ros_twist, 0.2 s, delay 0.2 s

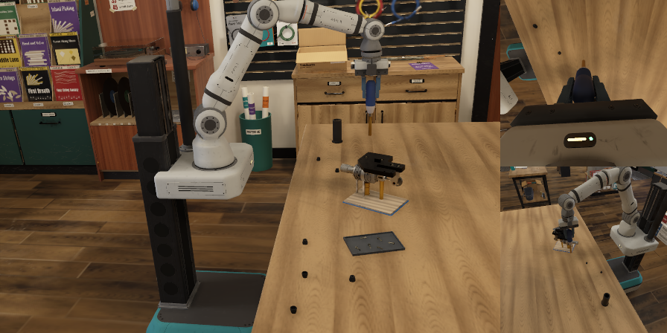R 612 146 304, 0 1 -100, 100 -1 0, 34. Base. Camera 529 -1617 758, -19 91 -38, 98 18 -7

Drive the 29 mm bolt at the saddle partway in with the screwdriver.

twist: {linear: {x: -0.012, y: -0.235, z: 0.010}, angular: {x: 0.00, y: 0.00, z: 0.00}}
gripper: {position: 0.000}
cmd_vel: {linear: {x: 0.000, y: 0.000}, angular: {z: 0.00}}
